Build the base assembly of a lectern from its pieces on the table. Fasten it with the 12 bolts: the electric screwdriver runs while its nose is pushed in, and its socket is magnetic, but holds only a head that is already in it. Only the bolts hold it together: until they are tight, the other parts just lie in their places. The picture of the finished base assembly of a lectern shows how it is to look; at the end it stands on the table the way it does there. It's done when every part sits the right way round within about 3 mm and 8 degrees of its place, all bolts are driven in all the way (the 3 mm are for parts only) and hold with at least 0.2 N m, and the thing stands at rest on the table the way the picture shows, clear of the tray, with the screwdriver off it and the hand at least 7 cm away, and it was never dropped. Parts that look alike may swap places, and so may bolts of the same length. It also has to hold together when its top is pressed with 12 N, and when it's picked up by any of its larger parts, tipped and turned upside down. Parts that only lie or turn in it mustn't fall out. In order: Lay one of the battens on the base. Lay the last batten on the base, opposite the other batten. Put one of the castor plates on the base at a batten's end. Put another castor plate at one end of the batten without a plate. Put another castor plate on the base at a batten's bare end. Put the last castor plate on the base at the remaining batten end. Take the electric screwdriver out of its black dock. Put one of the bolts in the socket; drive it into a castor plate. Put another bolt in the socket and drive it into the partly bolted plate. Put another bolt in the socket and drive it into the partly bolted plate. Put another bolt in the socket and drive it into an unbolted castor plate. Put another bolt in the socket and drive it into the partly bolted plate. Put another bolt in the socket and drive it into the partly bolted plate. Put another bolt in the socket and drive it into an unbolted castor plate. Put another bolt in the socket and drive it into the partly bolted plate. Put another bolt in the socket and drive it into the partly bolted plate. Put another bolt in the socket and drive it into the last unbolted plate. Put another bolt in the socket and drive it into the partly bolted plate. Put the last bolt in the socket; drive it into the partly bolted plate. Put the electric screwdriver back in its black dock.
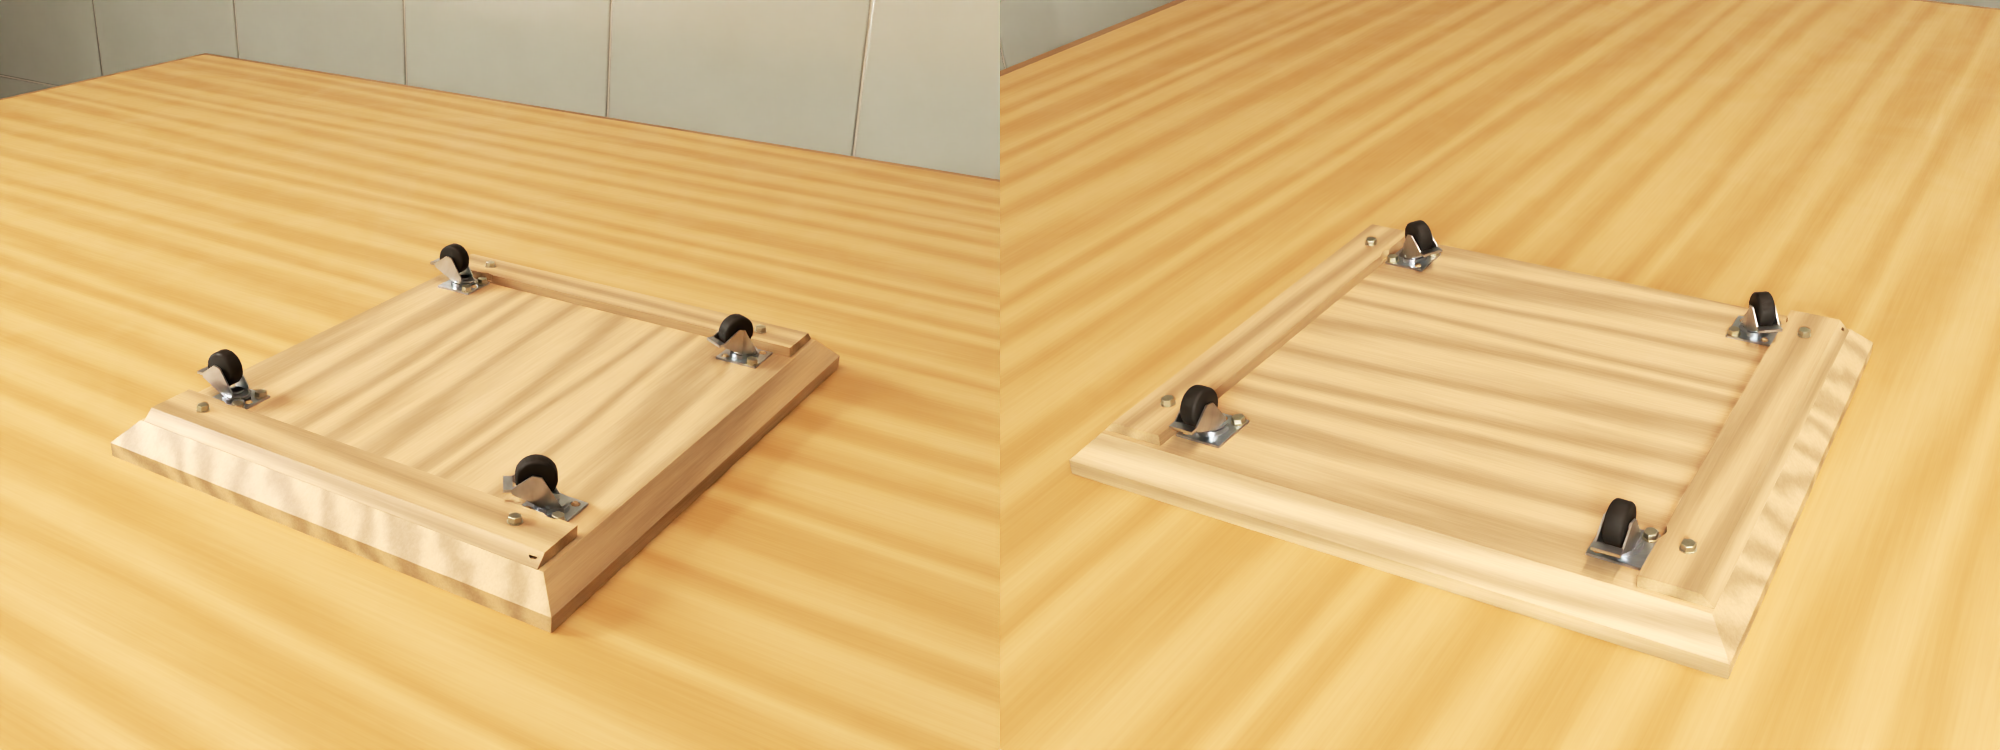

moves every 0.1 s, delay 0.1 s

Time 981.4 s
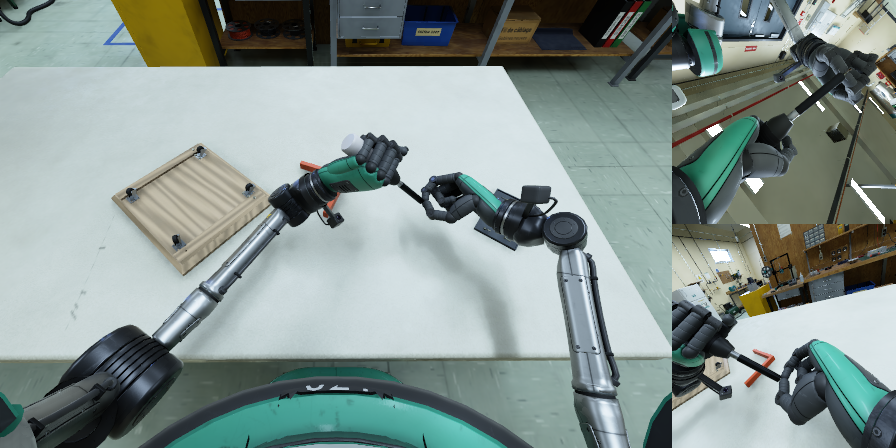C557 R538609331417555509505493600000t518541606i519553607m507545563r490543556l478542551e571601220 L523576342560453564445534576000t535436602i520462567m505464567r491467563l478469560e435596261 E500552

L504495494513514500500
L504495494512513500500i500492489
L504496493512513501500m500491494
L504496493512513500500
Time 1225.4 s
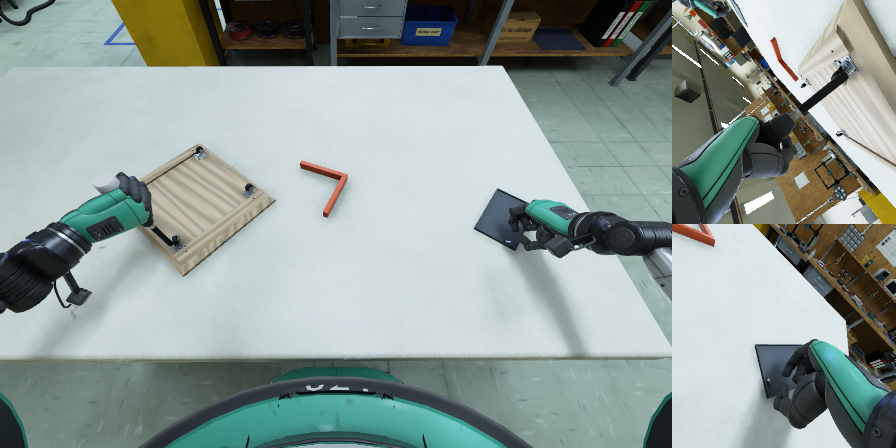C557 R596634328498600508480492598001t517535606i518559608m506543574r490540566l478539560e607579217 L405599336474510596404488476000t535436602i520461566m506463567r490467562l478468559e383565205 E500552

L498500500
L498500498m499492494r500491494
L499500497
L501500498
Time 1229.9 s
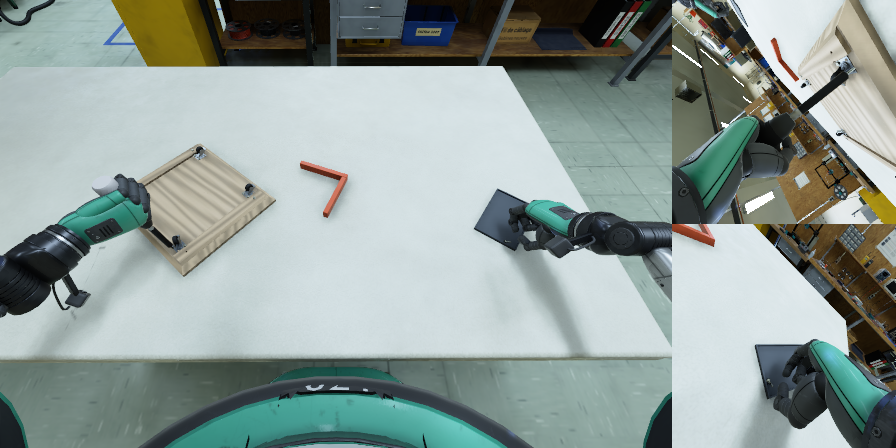C557 R596634328498600508480492598001t517535606i518559608m506543574r490540566l478539560e607579217 L405599336474509596404488475000t535436602i520461566m505463567r490467562l478468559e385567204 E500552

L499501501
L498500500
L498500498
Lr500491494
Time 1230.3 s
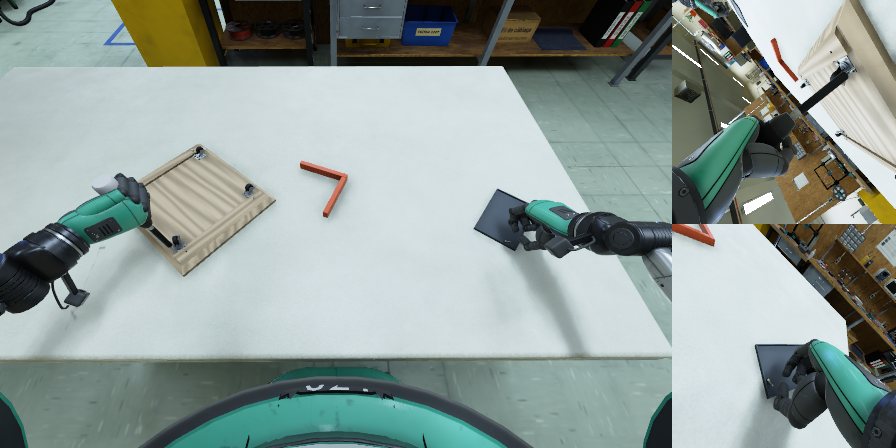C557 R596634328498600508480492598001t517535606i518559608m506543574r490540566l478539560e606579217 L404599336474510596404488475000t535436602i520461566m505463567r490467562l478468559e385567203 E500552

L500500498
L501500499
L502500500m500491495
L502499502
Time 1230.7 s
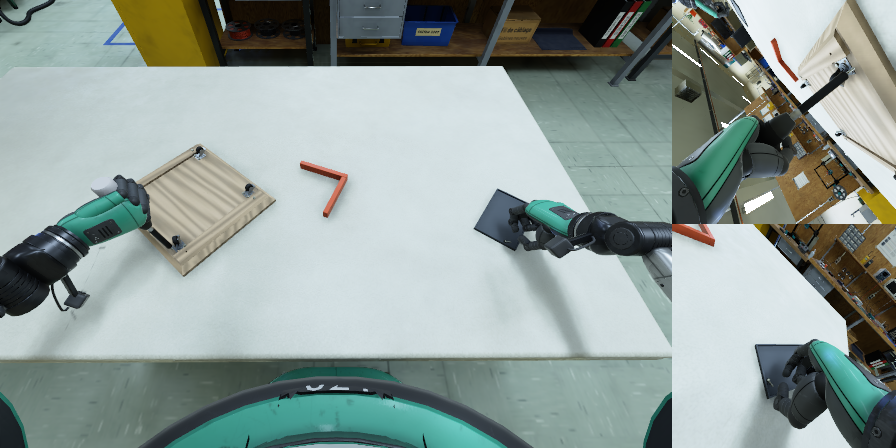C557 R596634328498600508480492598001t517535606i518559608m506543574r490540566l478539560e607579217 L405599335474510596404488475000t535436602i520461566m505463567r491466562l478468559e385567203 E500552

L501499502
L499499502r499492494
hold
L499500500
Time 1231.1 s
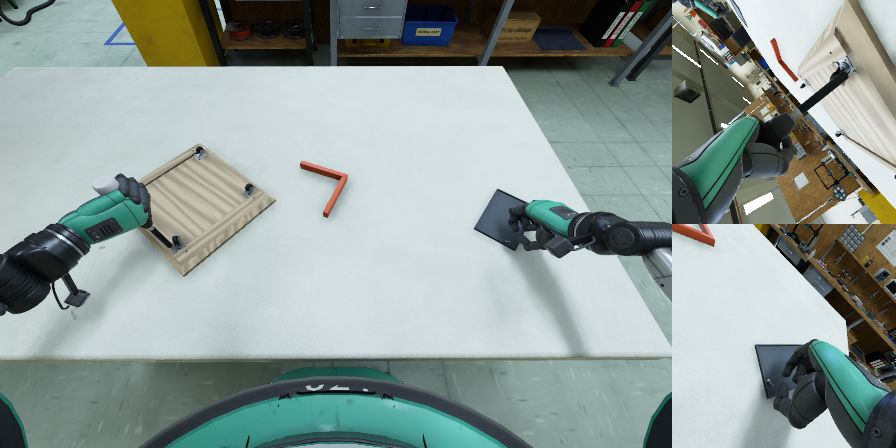C557 R596634328498600508480492598001t517535606i518559608m506543574r490540566l478539560e607579217 L405599336474510596404488476000t535436602i520461566m506463567r491467562l478468559e385567204 E500552

L500500498r498492494
hold
hold
hold
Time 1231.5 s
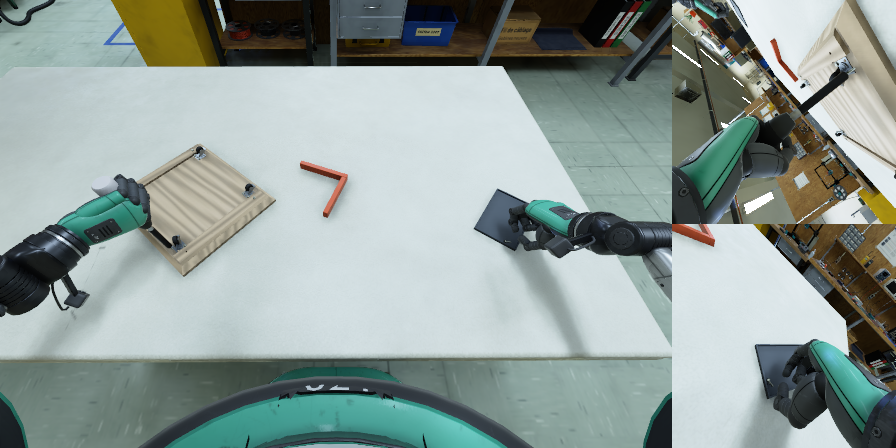C557 R596634328498600508480492598001t517535606i518559608m506543574r490540566l478539560e607579217 L405599335474510596404488475000t535436602i520461566m506463567r490467562l478468559e385567203 E500552

hold
Li501493490m500492495
hold
hold
Lr500491494
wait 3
Li500493490
hold
L500497500
L501494500m499492494
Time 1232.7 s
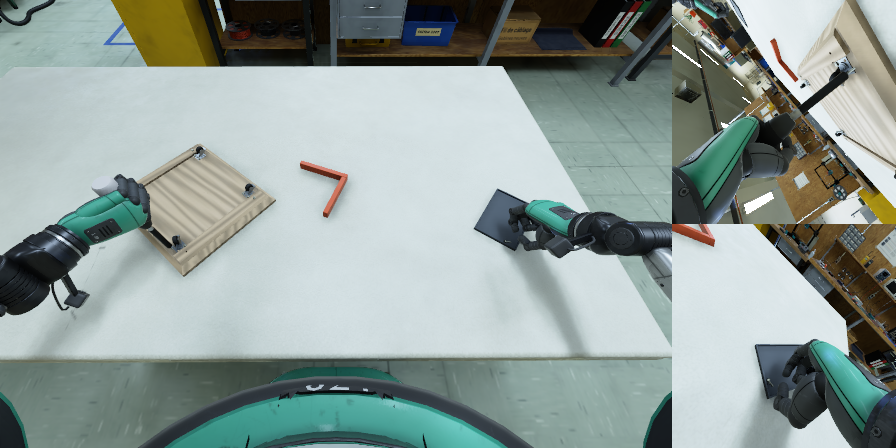C557 R596634328498600508480492598001t517535606i518559608m506543574r490540566l478539560e607579217 L405599335474510596404488475000t535436602i520461566m506463567r491466562l478468559e385567203 E500552

Lr498492494
L500497500500500499500
hold
hold
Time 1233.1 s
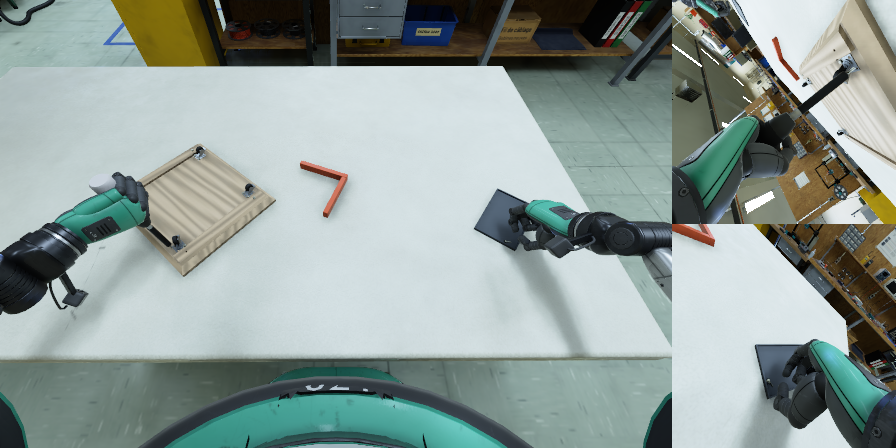C557 R596634328498600508480492598001t517535606i518559608m506543574r490540566l478539560e607579217 L405598335474509596404489475000t535436602i520461566m505463566r490467562l478468559e385566203 E500552

Ll500490488
hold
L501500500
L502500502
L501500503
L501501502r500491494
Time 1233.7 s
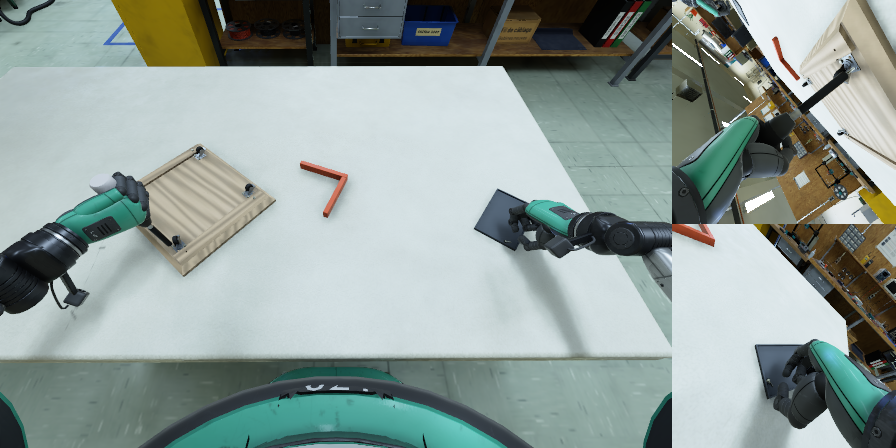C557 R596634328498600508480492598001t517535606i518559608m506543574r490540566l478539560e607579217 L405598336474509596404489475000t535436602i520461566m505463566r490467562l478468559e385567204 E500552

Lm500492495
hold
L500500499
L500501499
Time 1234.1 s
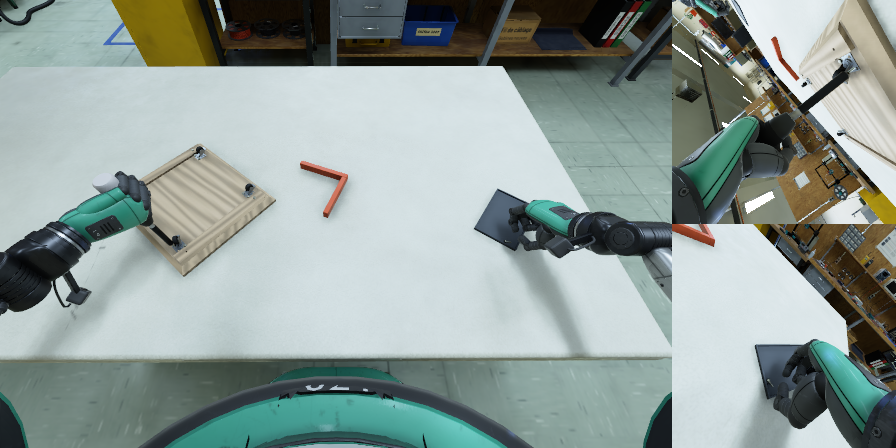C557 R596634328498600508480492598001t517535606i518559608m506543574r490540566l478539560e607579217 L405599336474509596404488476000t535436602i520462566m505463566r491467562l478468559e385567204 E500552

hold
L501500501
L501501501r498492494l499490489
L501501501
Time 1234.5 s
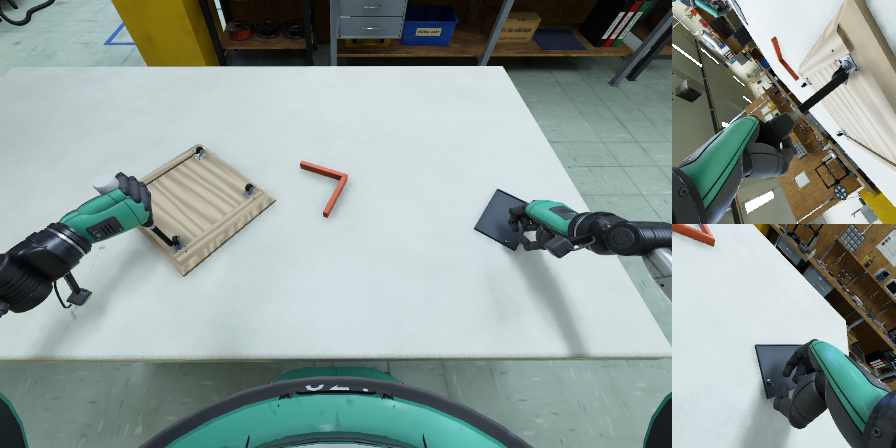C557 R596634328498600508480492598001t517535606i518559608m506543574r490540566l478539560e607579217 L405599336474510596404488475000t535436602i520462566m505463566r491467562l478468559e385567204 E500552

L500501501
L499501500m500491495
L498500499
L499500498
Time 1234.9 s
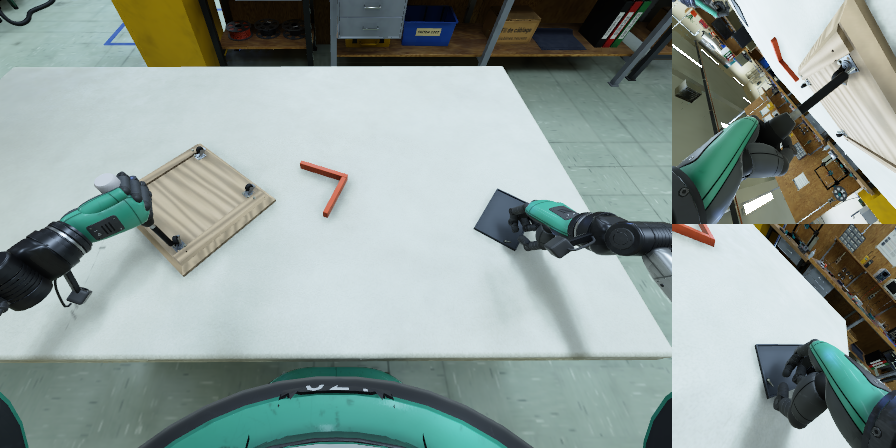C557 R596634328498600508480492598001t517535606i518559608m506543574r490540566l478539560e606579217 L405599337475510596404488476000t535436602i520462566m506463567r490467562l478468559e384567205 E500552

hold
L501500499
L502499500l500490489
L502499501r500491494
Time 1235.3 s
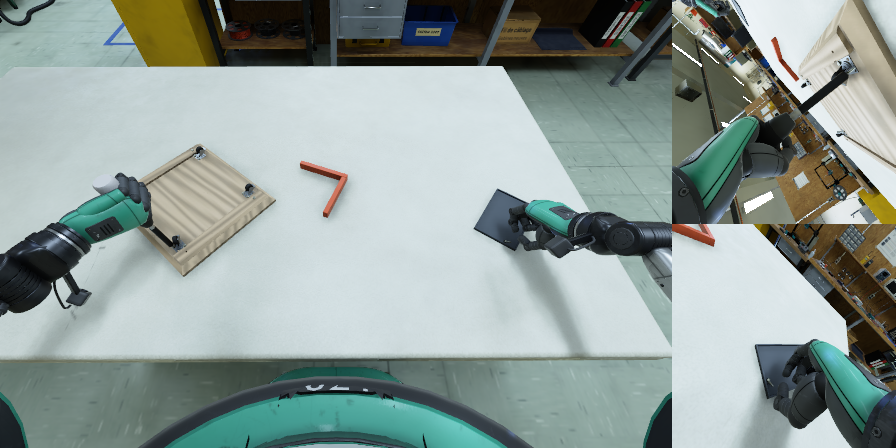C557 R596634328498600508480492598001t517535606i518559608m506543574r490540566l478539560e607579217 L405599336474510596404489475000t535436602i520462566m506463567r490467562l478468559e385567204 E500552

L501500502
L499500502i500492491
hold
L499499500
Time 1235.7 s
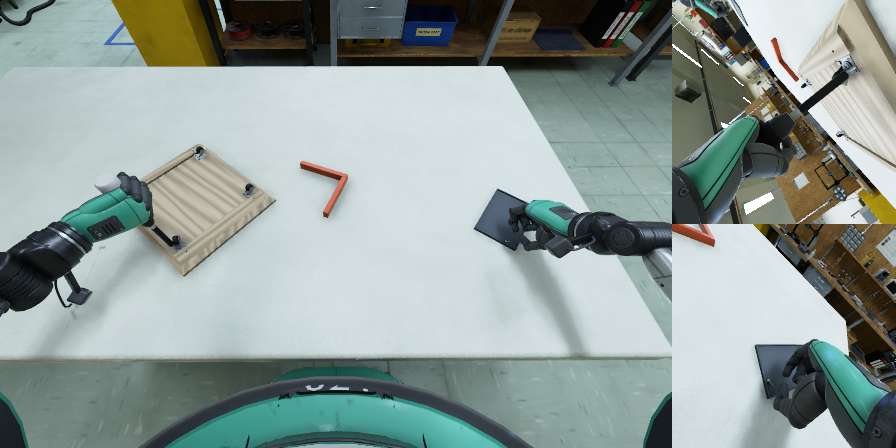C557 R596634328498600508480492598001t517535606i518559608m506543574r490540566l478539560e607579218 L405599337475510596404488476000t535436602i520461566m506463567r491466562l478468559e384567205 E500552

hold
L500500500
hold
Lr498492494
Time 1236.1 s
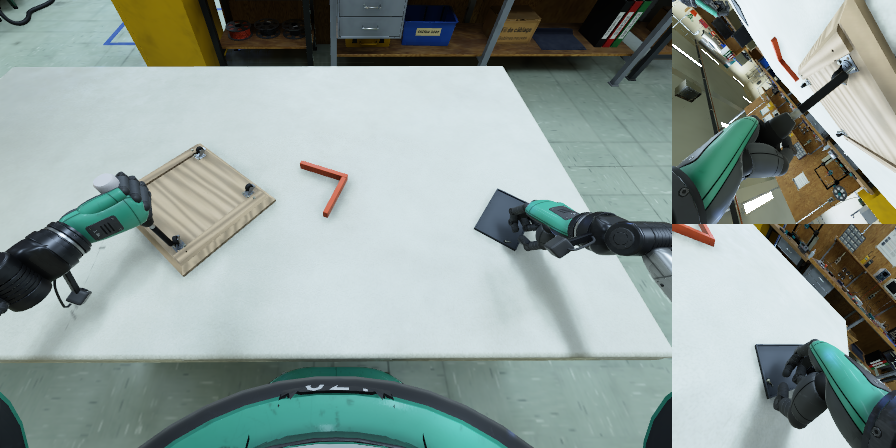C557 R596634328498600508480492598001t517535606i518559608m506543574r490540566l478539560e607579217 L405599336474510596404488476000t535436602i520461566m506463567r491466562l478468559e385567204 E500552

L500500500
hold
Li500493490
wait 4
Lm499492494
hold
Lr500492494l499491489
L500498500i501493490
L500495500
hold
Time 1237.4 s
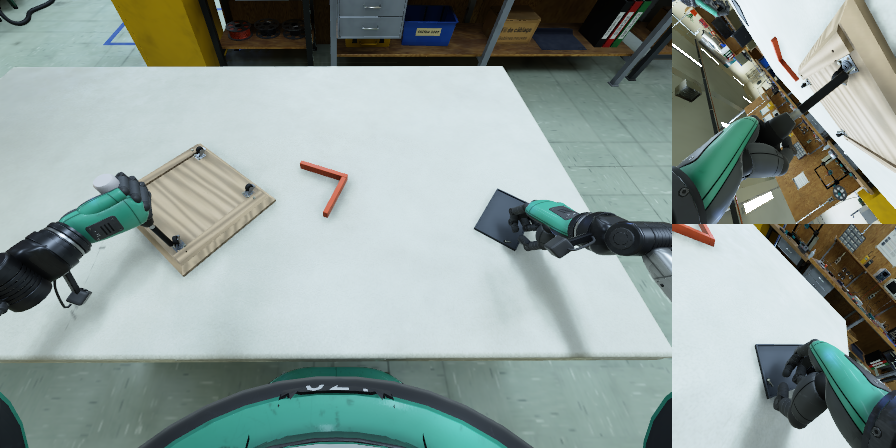C557 R596634328498600508480492598001t517535606i518559608m506543574r490540566l478539560e607579217 L405599336474510596404489475000t535436602i520461566m505463566r491467562l478468559e385567204 E500552

Lm500492495
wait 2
Ll500491489
Lr499492494
L500499499
L498500499
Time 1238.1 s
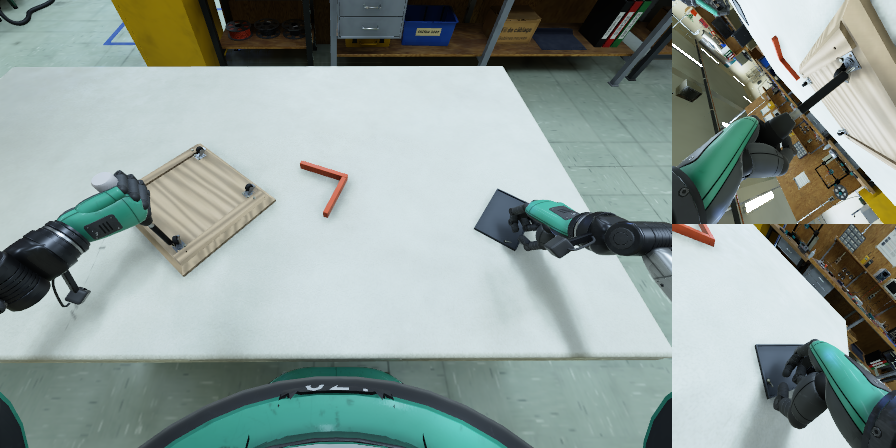C557 R596634328498600508480492598001t517535606i518559608m506543574r490540566l478539560e607579217 L405598336474509596404488475000t535436602i520461566m505463567r491467562l478468559e385567204 E500552

L497500499
L498500499i500493490r498492494
L500501499
L501501500
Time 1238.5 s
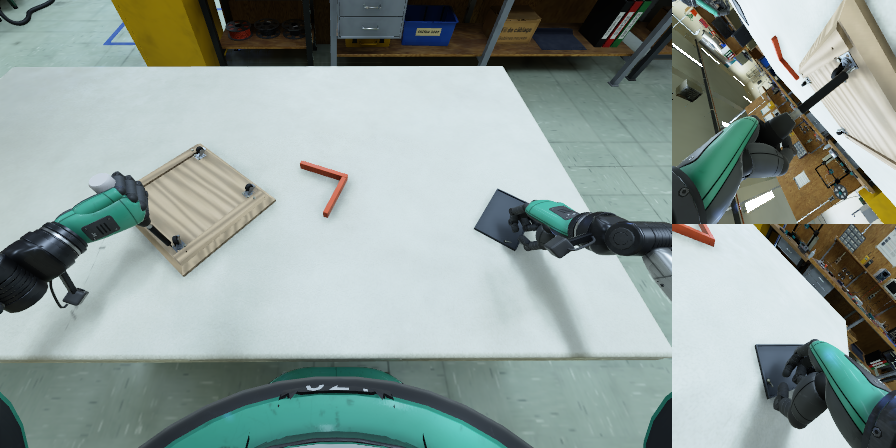C557 R596634328498600508480492598001t517535606i518559608m506543574r490540566l478539560e607579217 L404599336474509596404489475000t535436602i520461566m505463567r490467562l478468559e385567204 E500552

hold
L500501499l501491489
L500501499l500491489
L501501500l501491489
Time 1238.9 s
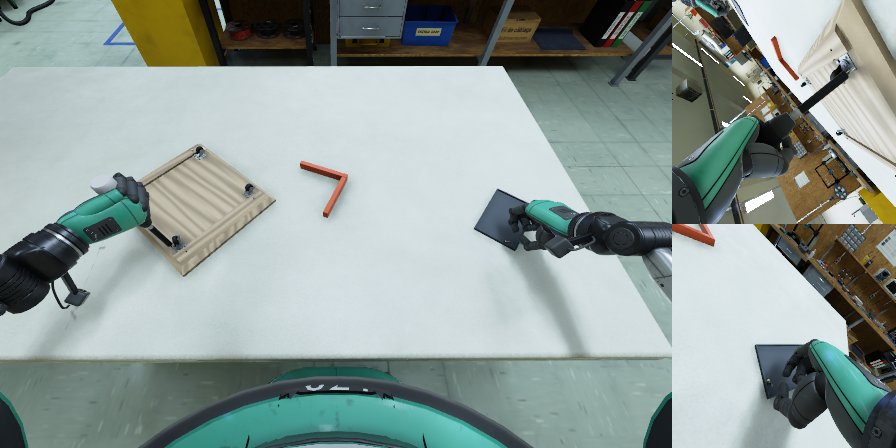C557 R596634328498600508480492598001t517535606i518559608m506543574r490540566l478539560e607579217 L404599336474509596404489475000t535436602i520461566m505463567r490467562l478468559e385567204 E500552

L501501501r499491494l501492489
L500500502
Ll500492489
L498500500
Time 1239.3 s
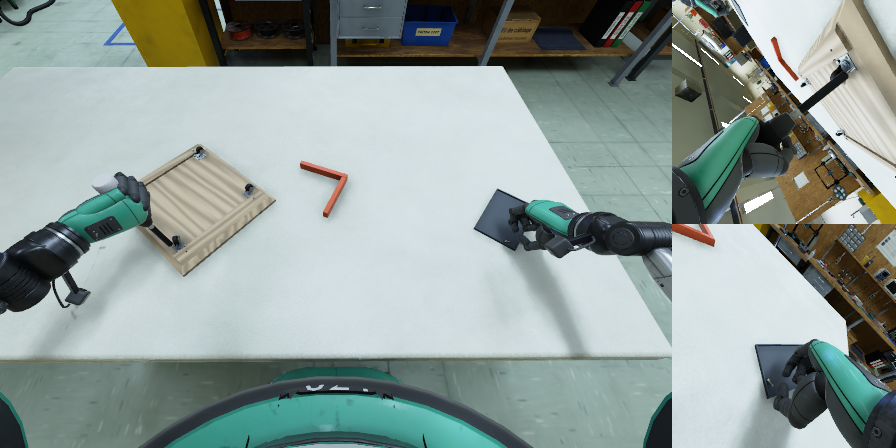C557 R596634328498600508480492598001t517535606i518559608m506543574r490540566l478539560e607579217 L404599337474510596404488476000t535436602i520461566m505463567r490467562l478468559e385567204 E500552

L498500498
L499500498r500491494
L500500498
L501500499
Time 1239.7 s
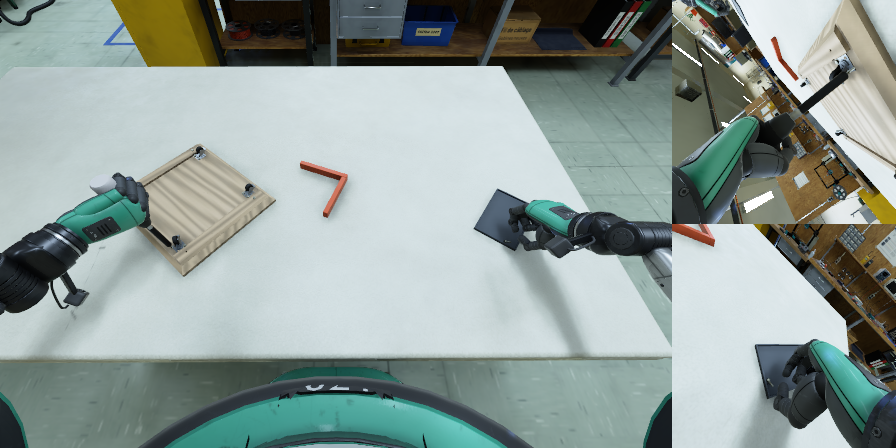C557 R596634328498600508480492598001t517535606i518559608m506543574r490540566l478539560e606579217 L404599336474510596404489475000t535436602i520461566m505463567r491466562l478468559e385567204 E500552

L502499500
L502500501
L501500502r499492494
L500499502
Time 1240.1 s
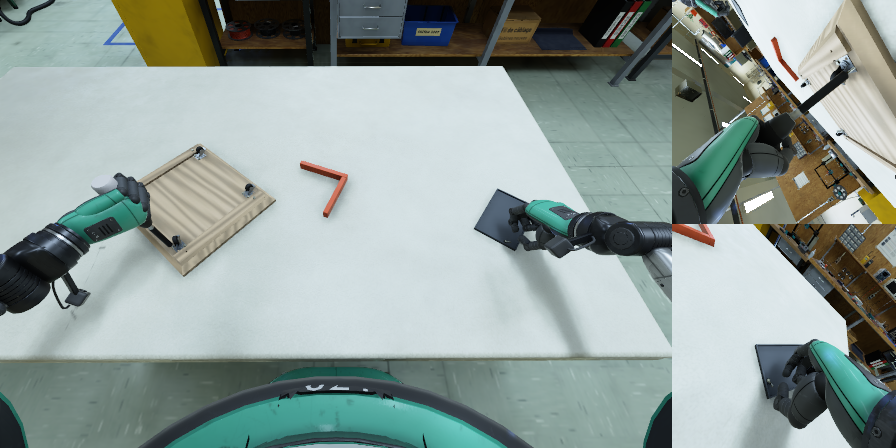C557 R596634328498600508480492598001t517535606i518559608m506543574r490540566l478539560e606579218 L405599336474510596404488476000t535436602i520461566m505463567r491466562l478468559e385567204 E500552

L499499501
L498500500
L499500499r498492494
hold
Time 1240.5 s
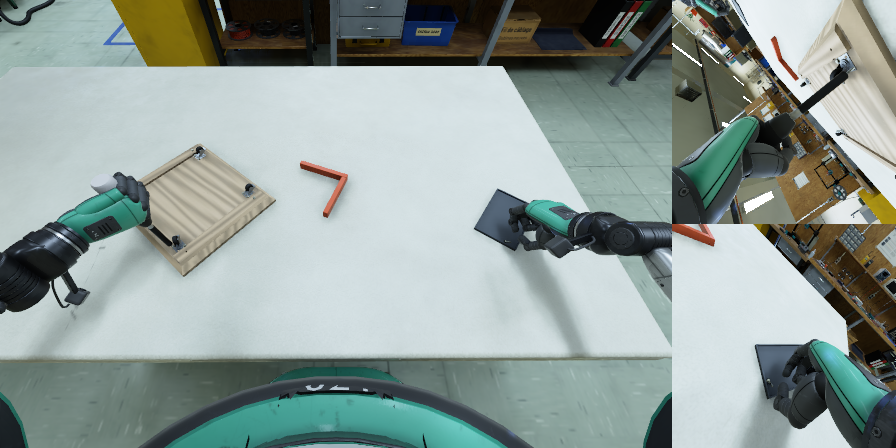C557 R596634328498600508480492598001t517535606i518559608m506543574r490540566l478539560e607579217 L404599336474510596404489475000t535436602i520461566m505463567r491467562l478468559e385567204 E500552

L501499499
hold
L500500500
hold
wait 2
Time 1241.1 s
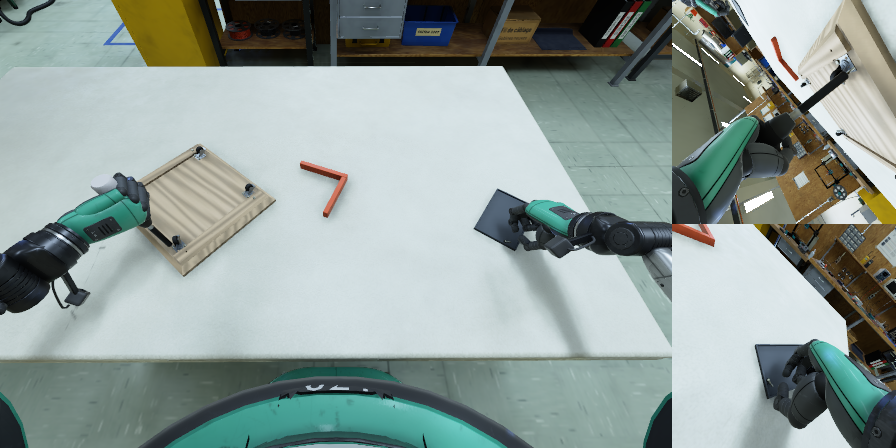C557 R596634328498600508480492598001t517535606i518559608m506543574r490540566l478539560e607579217 L404599336474510596404489475000t535436602i520461566m505463567r490467562l478468559e385567204 E500552

Lr499491494
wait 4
Lr500491494
L500498500
L500496500
L500495500
hold
Lr499492494
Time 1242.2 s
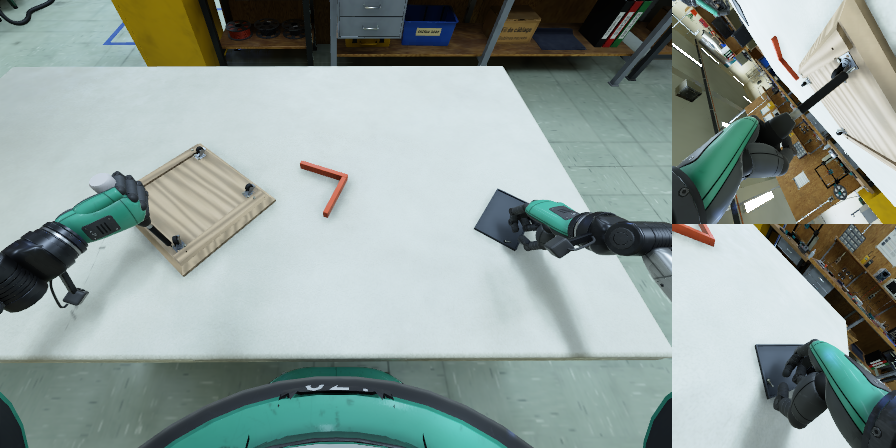C557 R596634328498600508480492598001t517535606i518559608m506543574r490540566l478539560e607579217 L404598336474510596404489475000t535436602i520461566m505463567r491466562l478468559e385567204 E500552

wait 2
Lm500491495
Lr498492494
L502499499
L503500498
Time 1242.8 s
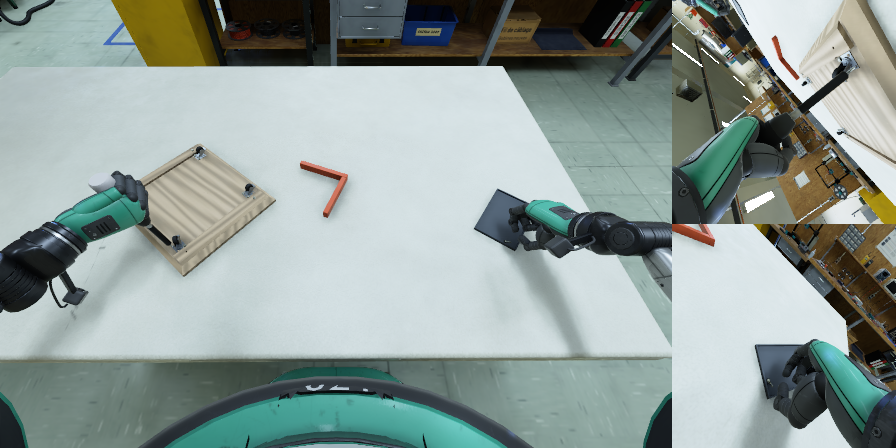C557 R596634328498600508480492598001t517535606i518559608m506543574r490540566l478539560e607579217 L405598336474509596404489475000t535436602i520461566m506463567r490467562l478468559e385567204 E500552

hold
L501501499m500492495
hold
L500500500
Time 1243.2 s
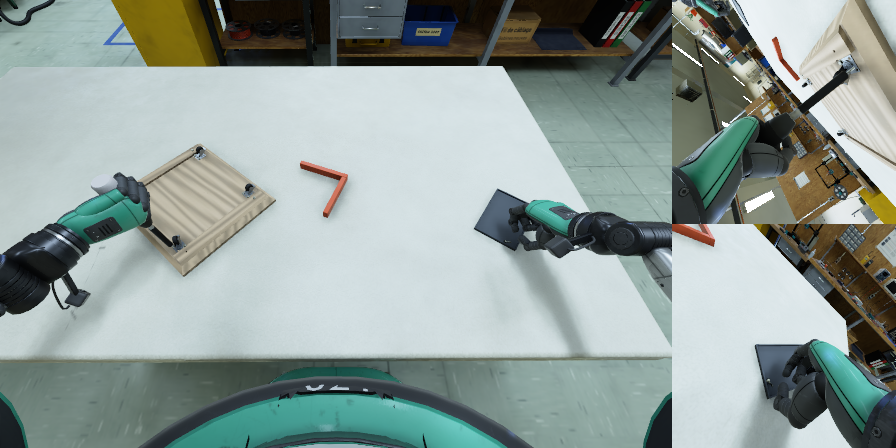C557 R596634328498600508480492598001t517535606i518559608m506543574r490540566l478539560e607579217 L405599335474509596404489475000t535436602i520461566m506463567r490467562l478468559e385567203 E500552

L500500500
L500501499
L501501500r499491494l500492489
hold
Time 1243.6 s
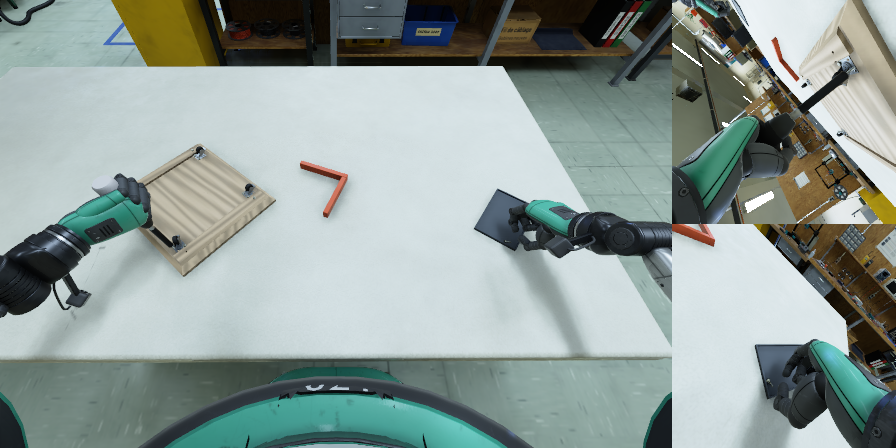C557 R596634328498600508480492598001t517535606i518559608m506543574r490540566l478539560e607579217 L405599336474509596404489475000t535436602i520461566m506463567r490467562l478468559e385568203 E500552

L500500501
L499501501
hold
L498500500r500492494
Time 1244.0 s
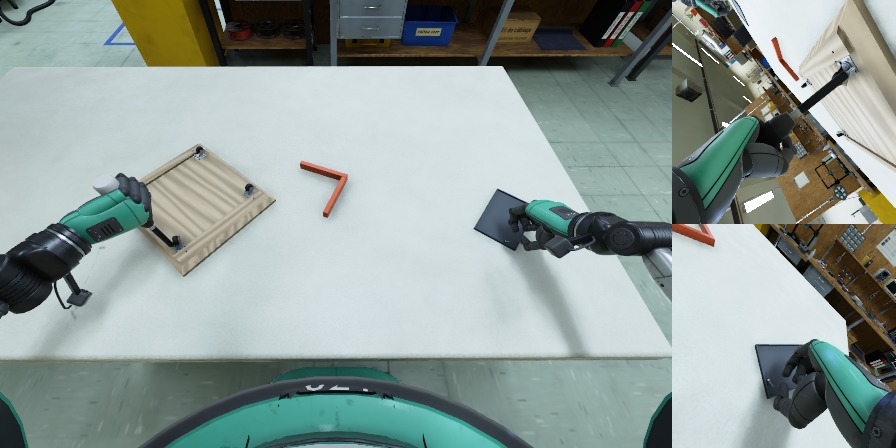C557 R596634328498600508480492598001t517535606i518559608m506543574r490540566l478539560e606579218 L405599336474510596404489475000t535436602i520461566m506463567r490467562l478468559e385567204 E500552

L498500498
hold
L501500498
L502500499m499492494
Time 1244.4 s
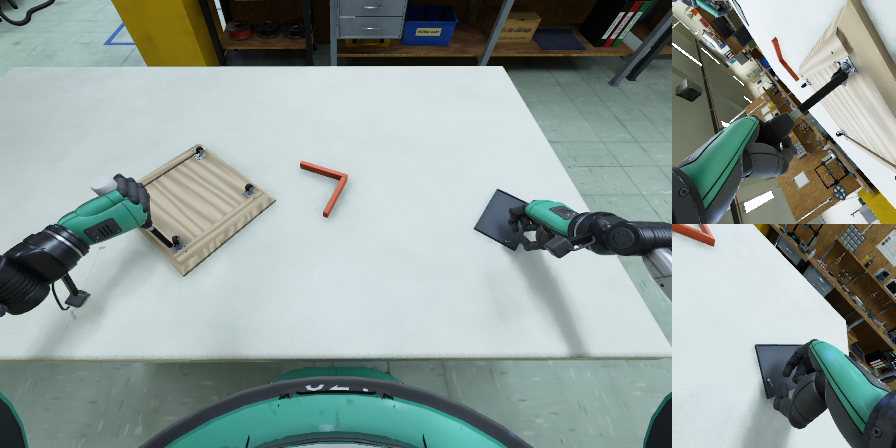C557 R596634328498600508480492598001t517535606i518559608m506543574r490540566l478539560e606579217 L405599335474510596404489475000t535436602i520461566m506463567r491467562l478468559e385567203 E500552

L502500501
L502500502r499492494
L500500502
L499499502
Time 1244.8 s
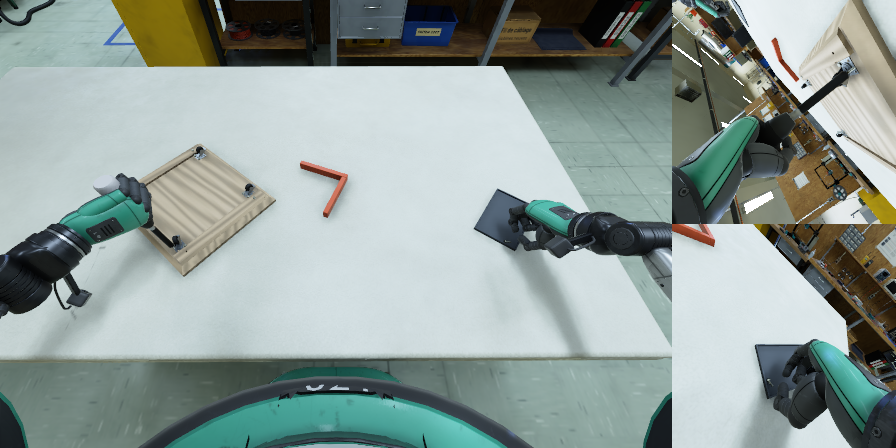C557 R596634328498600508480492598001t517535606i518559608m506543574r490540566l478539560e607579218 L405599336474510596404488476000t535436602i520461566m505463566r491467562l478468559e385567204 E500552

L498499500
hold
L500499499
Lr498492494
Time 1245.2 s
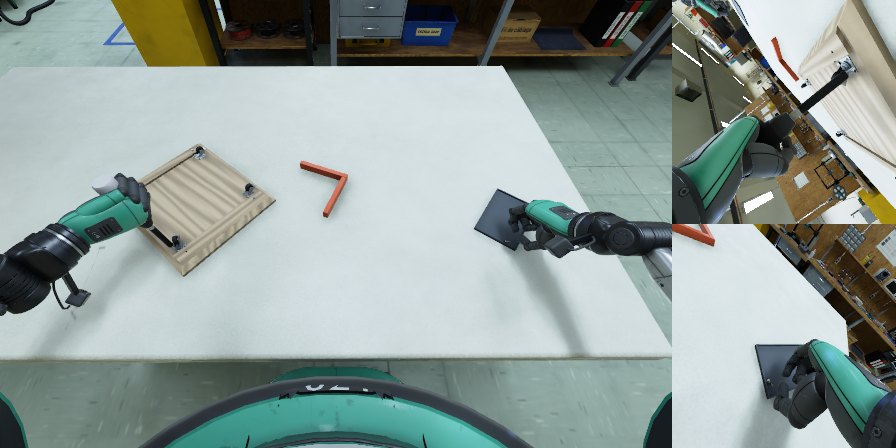C557 R596634328498600508480492598001t517535606i518559608m506543574r490540566l478539560e607579217 L405599336474510596404489475000t535436602i520461566m505463566r491467562l478468559e385567204 E500552

hold
L500500500
Lm500492495l500492490
hold
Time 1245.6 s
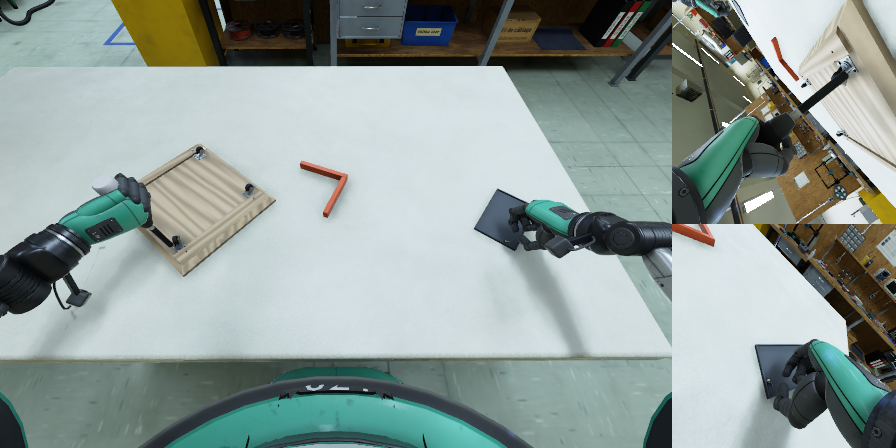C557 R596634328498600508480492598001t517535606i518559608m506543574r490540566l478539560e607579217 L405599336474510596404489475000t535436602i520461566m505463566r490467562l478468559e385567204 E500552

hold
hold
Lr499491494
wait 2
Lr500491494
hold
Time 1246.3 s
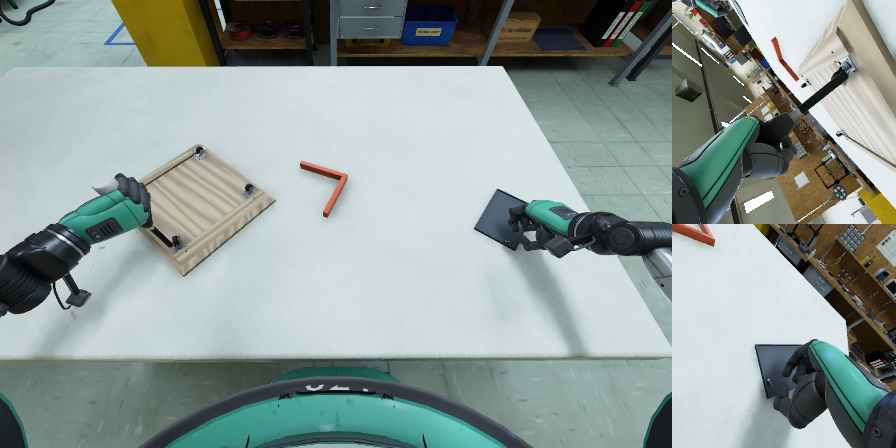C557 R596634328498600508480492598001t517535606i518559608m506543574r490540566l478539560e607579217 L405599336474510596404489475000t535436602i520461566m505463567r491467562l478468559e385567204 E500552

hold
L500497499
L500495499
hold
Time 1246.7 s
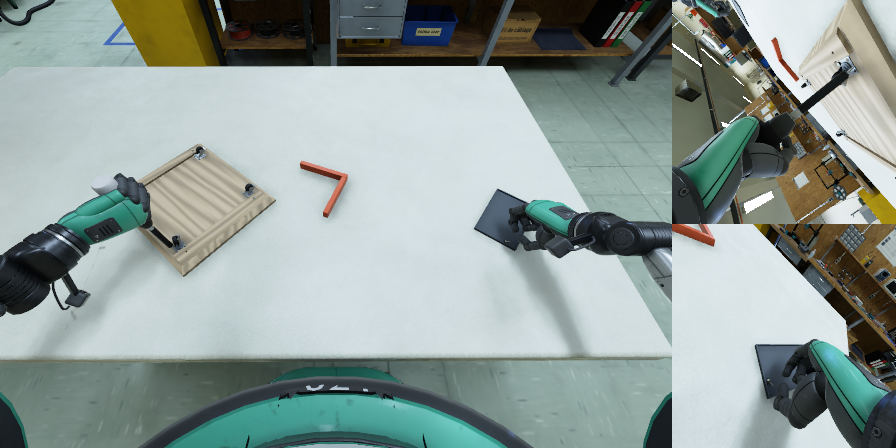C557 R596634328498600508480492598001t517535606i518559608m506543574r490540566l478539560e607579217 L405598335474510596404488475000t535436602i520461566m505463567r491466562l478468559e385567203 E500552

hold
Lr498492494
hold
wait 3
L498500499l501492489
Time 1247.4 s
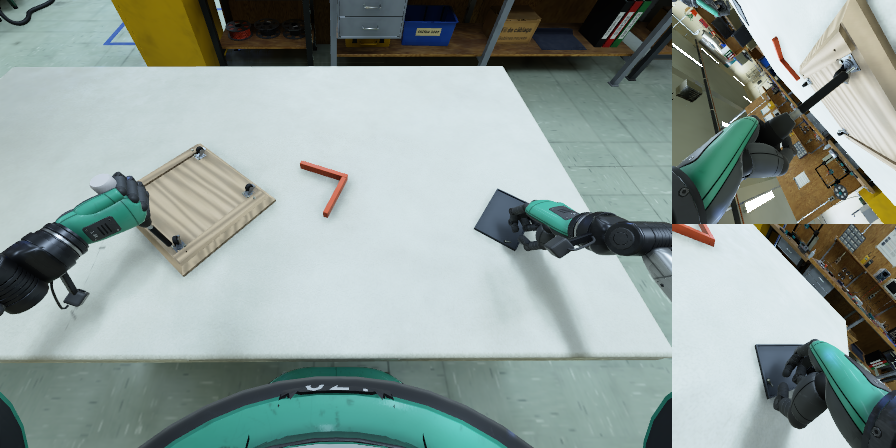C557 R596634328498600508480492598001t517535606i518559608m506543574r490540566l478539560e607579217 L405598336474509596404489475000t535436602i520461566m505463567r490467562l478468559e385567203 E500552

L497501498
hold
hold
L500501500i500492491l500492489
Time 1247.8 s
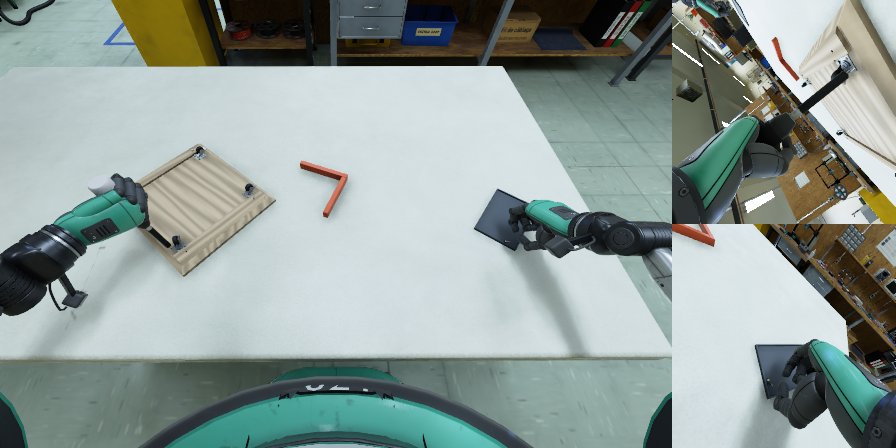C557 R596634328498600508480492598001t517535606i518559608m506543574r490540566l478539560e607579217 L404599335474509596404489475000t535436602i520461566m505463567r490467562l478468559e385567203 E500552

Lr500492494
L501501499
hold
L501501500
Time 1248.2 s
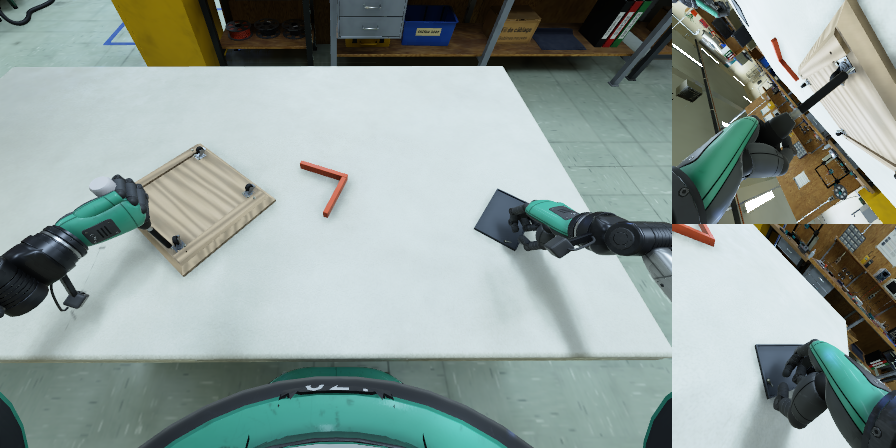C557 R596634328498600508480492598001t517535606i518559608m506543574r490540566l478539560e607579217 L404599335474509596404489475000t535436602i520461566m505463567r491467562l478468559e386567203 E500552

L501501501
L500501502
L499501501
L498501500i501493490r499492494
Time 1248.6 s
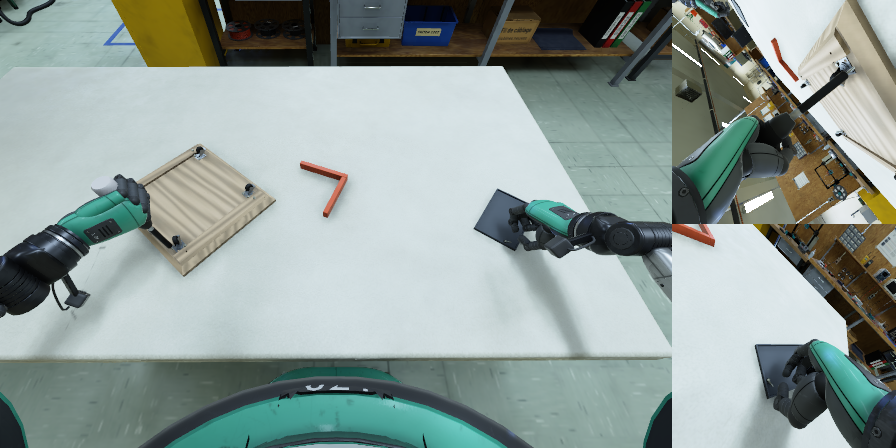C557 R596634328498600508480492598001t517535606i518559608m506543574r490540566l478539560e606579218 L404600336474510596404488476000t535436602i520461566m505463567r491467562l478468559e385567204 E500552

L498500499
L499500498
L500500498
L501500499
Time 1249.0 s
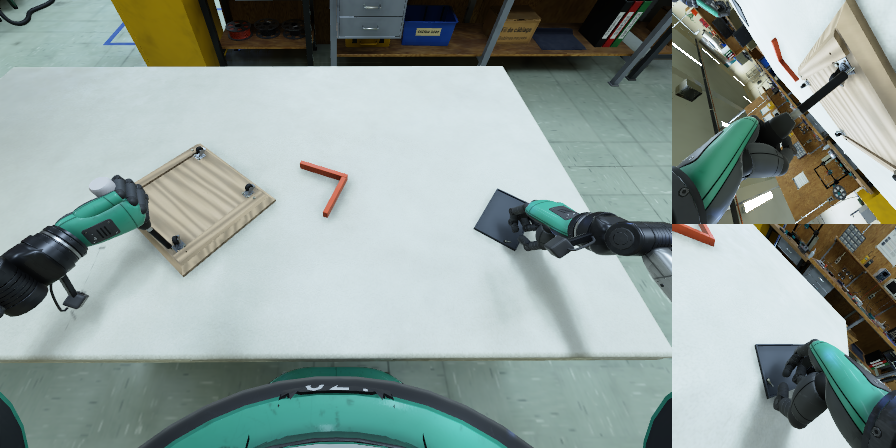C557 R596634328498600508480492598001t517535606i518559608m506543574r490540566l478539560e606579217 L404599335474510596404489475000t535436602i520461566m505463567r491467562l478468559e385567203 E500552

L502500500
L502500501r498492494
L501500502
L499500502
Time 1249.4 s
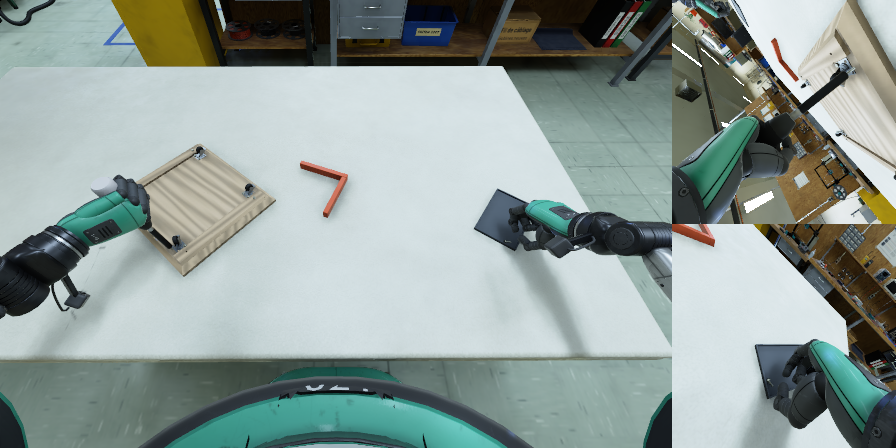C557 R596634328498600508480492598001t517535606i518559608m506543574r490540566l478539560e607579218 L405599335474510596404488475000t535436602i520461566m505463567r490467562l478468559e385567203 E500552

L499499501
L499499499
L499499499
Li500493490
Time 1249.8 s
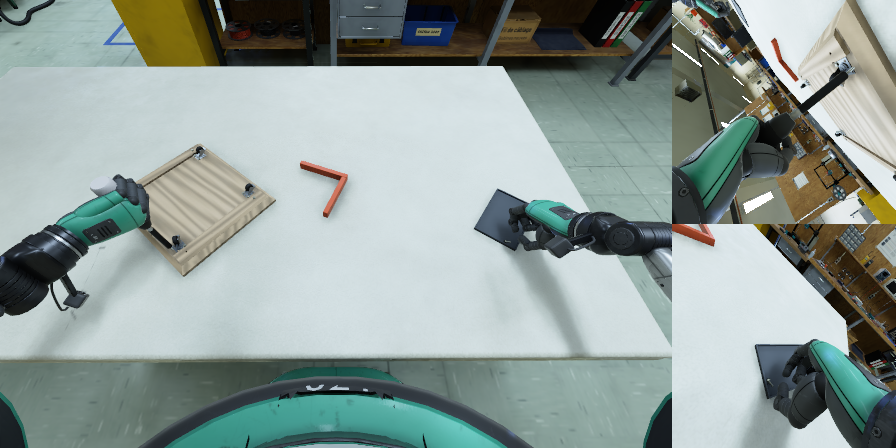C557 R596634328498600508480492598001t517535606i518559608m506543574r490540566l478539560e607579217 L404599335474510596404489476000t535436602i520461566m505463567r490467562l478468559e385567203 E500552

L500500500r499492494
hold
hold
hold
